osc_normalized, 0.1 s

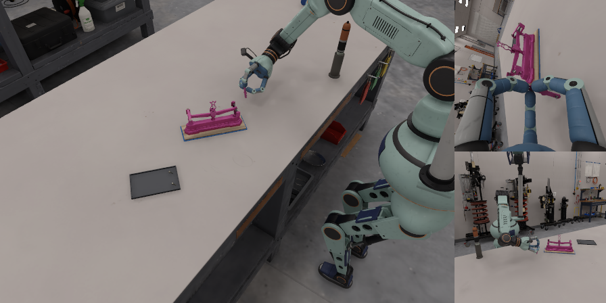R 566 85 77, 5 93 -36, -1 -36 -93, 8, tips 0 -11 131, 11 5 131, -10 6 132. Base. Camera -12 951 836, 42 -55 -73, -80 -60 -1

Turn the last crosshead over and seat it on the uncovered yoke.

[-0.001, -0.024, -0.005, 0.099, -0.002, -0.023, 0.95, 0.000, 0.000, 0.000, 0.000, 0.000, 0.000, 0.000, 0.000, 0.000, 0.000, 0.000, 0.000]
